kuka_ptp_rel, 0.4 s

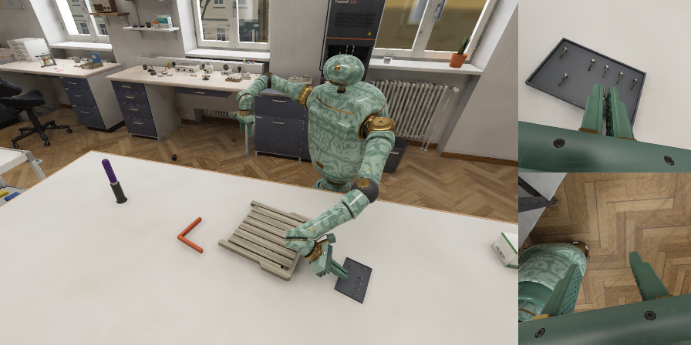R joints 133 80 -125 120 -119 101 -3, 412 -390 151, 0 0 -100, 17 -98 0, 58. L joints 81 39 -95 47 116 -147 22, 486 527 37, -57 61 -56, 73 69 0, 6. Torso joints 245. Base. Camera 977 821 823, -39 -71 -58, -88 47 0

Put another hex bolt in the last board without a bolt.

L: PTP_REL {A1 4.66, A2 1.39, A3 3.56, A4 9.83, A5 6.43, A6 2.70, A7 5.17}
L: GRIP(0.0)
